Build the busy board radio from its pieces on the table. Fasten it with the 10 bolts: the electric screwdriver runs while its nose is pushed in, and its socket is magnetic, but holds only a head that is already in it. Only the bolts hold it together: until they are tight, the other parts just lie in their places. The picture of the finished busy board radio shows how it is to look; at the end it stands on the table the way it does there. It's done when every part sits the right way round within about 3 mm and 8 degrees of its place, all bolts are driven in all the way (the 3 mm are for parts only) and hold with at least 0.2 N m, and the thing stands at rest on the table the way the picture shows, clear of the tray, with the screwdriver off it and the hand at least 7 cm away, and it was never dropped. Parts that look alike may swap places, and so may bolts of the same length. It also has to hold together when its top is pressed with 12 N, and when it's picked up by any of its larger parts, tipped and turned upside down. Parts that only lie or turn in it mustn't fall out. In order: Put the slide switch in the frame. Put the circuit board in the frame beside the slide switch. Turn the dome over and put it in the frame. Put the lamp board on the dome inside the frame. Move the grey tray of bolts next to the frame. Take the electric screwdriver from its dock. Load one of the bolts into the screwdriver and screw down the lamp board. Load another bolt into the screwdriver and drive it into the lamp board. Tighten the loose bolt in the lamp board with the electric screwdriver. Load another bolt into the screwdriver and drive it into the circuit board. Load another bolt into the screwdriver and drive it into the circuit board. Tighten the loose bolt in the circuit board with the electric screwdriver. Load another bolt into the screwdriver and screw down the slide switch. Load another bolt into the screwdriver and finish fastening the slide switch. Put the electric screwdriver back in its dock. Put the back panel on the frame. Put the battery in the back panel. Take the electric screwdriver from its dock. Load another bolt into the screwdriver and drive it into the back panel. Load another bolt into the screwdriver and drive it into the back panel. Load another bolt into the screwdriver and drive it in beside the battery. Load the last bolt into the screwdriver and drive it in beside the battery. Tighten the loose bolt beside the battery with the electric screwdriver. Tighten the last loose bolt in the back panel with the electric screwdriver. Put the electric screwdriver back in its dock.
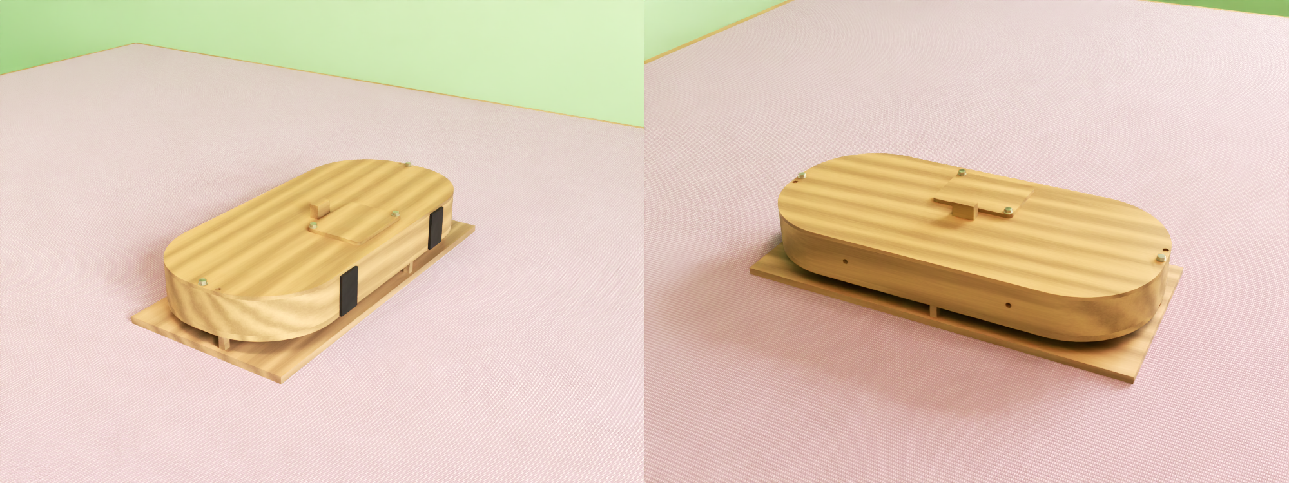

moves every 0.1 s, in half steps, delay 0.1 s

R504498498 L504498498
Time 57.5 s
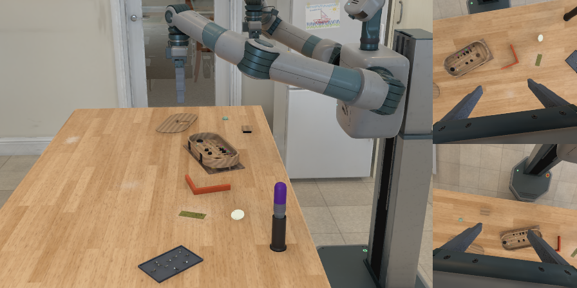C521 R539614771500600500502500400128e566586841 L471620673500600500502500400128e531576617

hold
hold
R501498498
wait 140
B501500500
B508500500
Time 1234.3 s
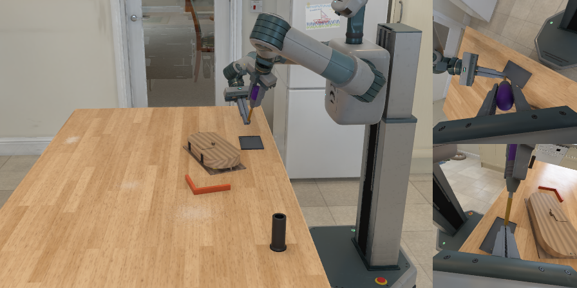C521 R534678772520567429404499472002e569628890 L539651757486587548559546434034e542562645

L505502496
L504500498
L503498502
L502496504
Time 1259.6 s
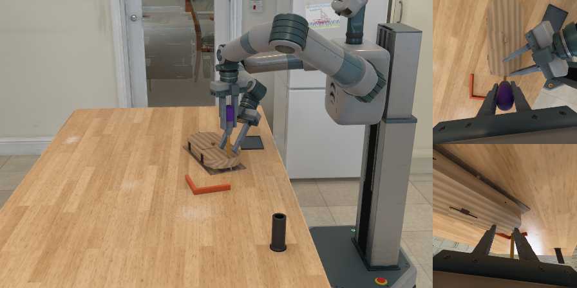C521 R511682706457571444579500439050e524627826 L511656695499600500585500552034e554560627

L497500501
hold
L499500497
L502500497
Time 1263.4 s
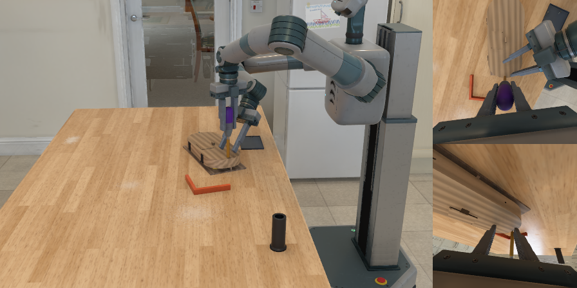C521 R510682706457571444579500439050e524627826 L511658695499600501585500552034e553561627

hold
hold
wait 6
L500498500501500498500
L498498499
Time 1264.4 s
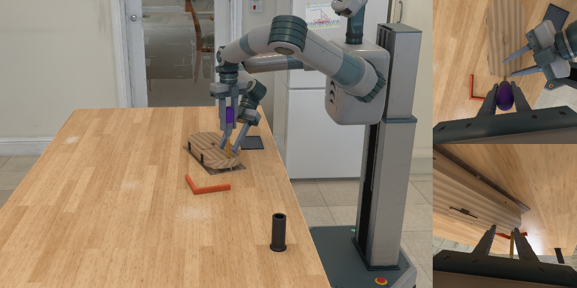C521 R511682706457571444579500439050e524627826 L511658695499600501585500552034e553561627

L499498497
L502498497
L506500497
L508500498
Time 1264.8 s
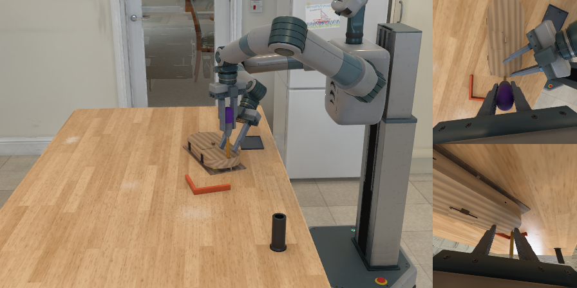C521 R511682706457571444579500439050e524627826 L511658695500600502586499552034e553561626

L509500500
L508500502
L506500506
hold
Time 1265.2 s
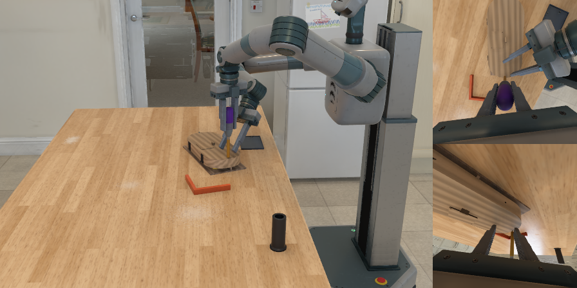C521 R511682706457571444579500439050e524627826 L511658695499600501585500552034e554561626

L501500505
L501500503
L500500500
L501500498
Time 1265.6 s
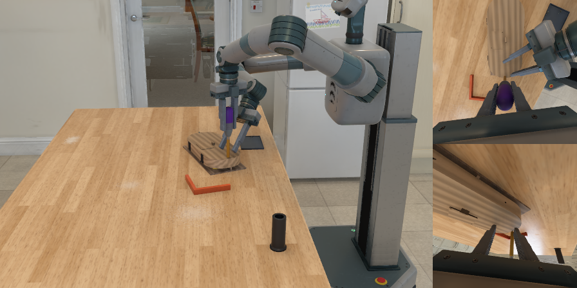C521 R511682706457571444579500439050e524627826 L511658695499600501585500552034e553561627

L502500497
L505500496
hold
L507500499
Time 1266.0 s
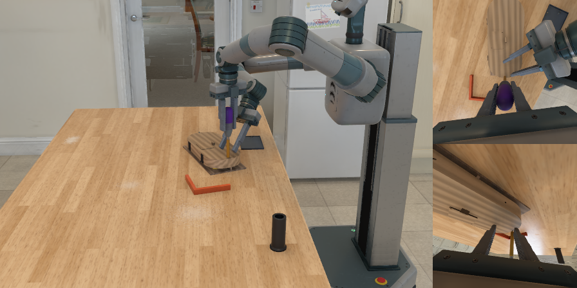C521 R511682706457571444579500439050e524627826 L511658695499600502585500552034e553561626

hold
L508500502
L505500503
L504500505
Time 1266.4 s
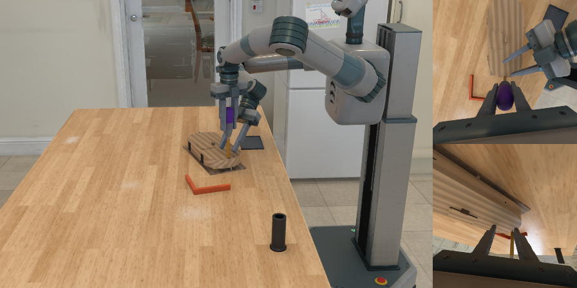C521 R511682706457571444579500439050e524627826 L511658695498600502585500552034e554561625

L502500504
hold
L502500501
L503500499
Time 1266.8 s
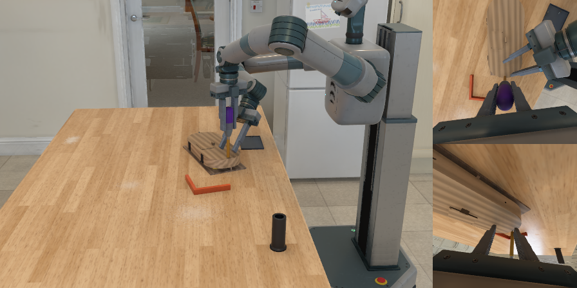C521 R511682706457571444579500439050e524627826 L511658695499600501585501552034e553561626

hold
hold
L505500499
hold
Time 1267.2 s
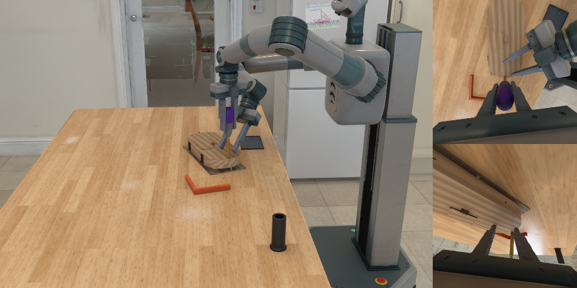C521 R511682706457571444579500439050e524627826 L511658695499600501585500552034e553561626

L504502500
L503504502
L502506504
L503508502
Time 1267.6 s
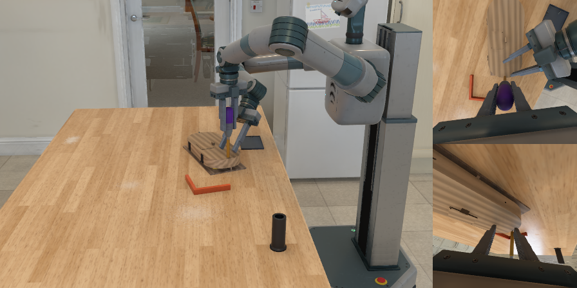C521 R511682706457571444579500439050e524627826 L511658695499600501585500552034e553561626

R502500501
R502502501
R502504501
R502504501
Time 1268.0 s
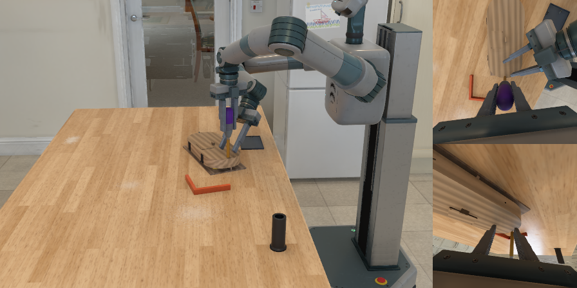C521 R511682706457571444579500439050e524627826 L511658695499600501585501552034e553561626

R502504501
R502504501 L503504499
R502504501 L503506499
R502504501
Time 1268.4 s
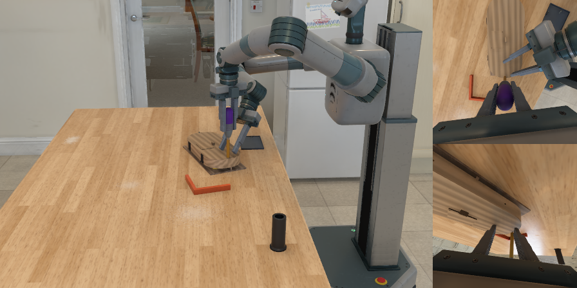C521 R511683706457571444579500439050e524628826 L511658695499600501585500552034e553562626

hold
hold
hold
hold
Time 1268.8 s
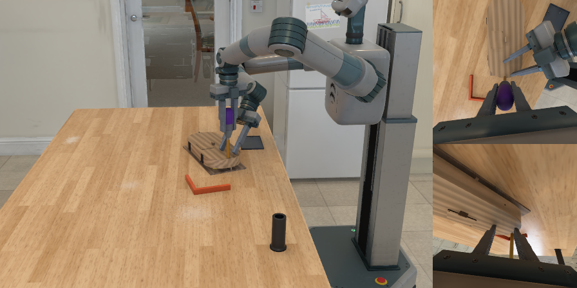C521 R511684706457571444579500439050e524628826 L511659695499600501585500552034e553562626

L504506500
hold
hold
L502506501
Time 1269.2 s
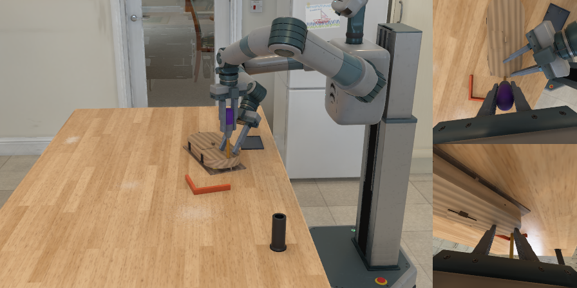C521 R511684706457571444579500439050e524628826 L511659695499600501585500552034e553562626

hold
L503506499
hold
hold
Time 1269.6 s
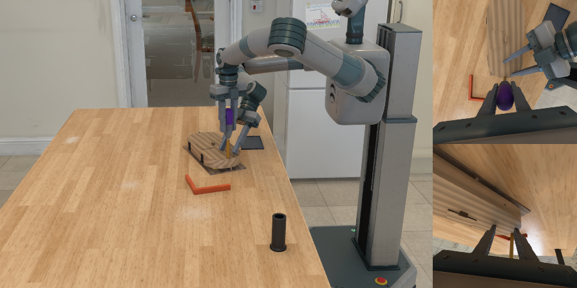C521 R511684706457571444579500439050e524628826 L511659695499600501585500552034e553562626

L504506500
hold
hold
hold
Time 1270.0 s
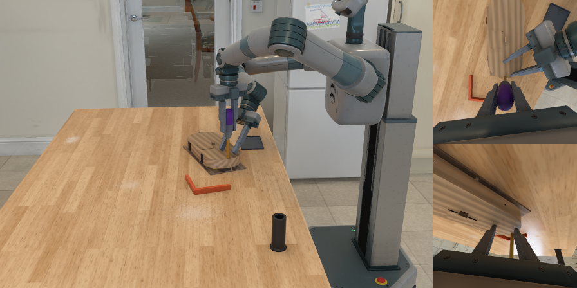C521 R511684706457571444579500439050e524628826 L511659695499600501585500552034e553562626

L504506500
hold
hold
L504506500
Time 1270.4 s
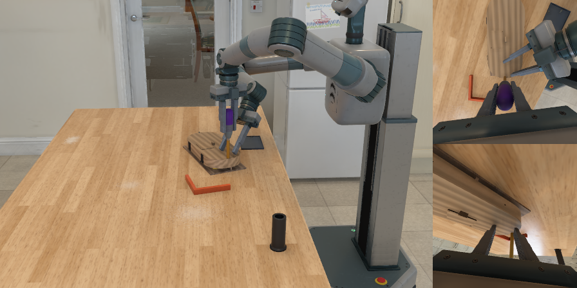C521 R511684706457571444579500439050e524628826 L511659695499600501585500552034e553562626

hold
L503508502
hold
L503506499
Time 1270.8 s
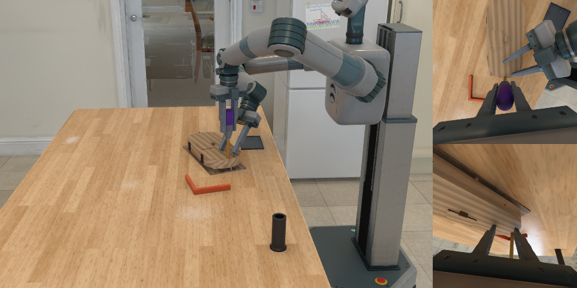C521 R511684706457571444579500439050e524628826 L511660695499600501585500552034e553562626

L503502499
L503496499
hold
L504496500
